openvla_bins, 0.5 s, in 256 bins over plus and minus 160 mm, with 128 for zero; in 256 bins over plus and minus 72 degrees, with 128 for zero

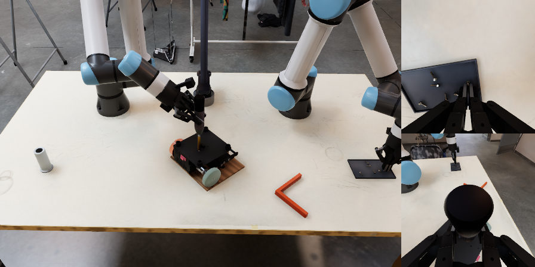R -8 -57 1123, 76 58 29, -20 63 -75, 33. L 694 118 1259, 0 79 62, 98 11 -13, 2. Camera 937, 0 -76 -65

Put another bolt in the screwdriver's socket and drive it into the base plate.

128 129 126 128 128 128 69 128 128 128 128 128 128 0
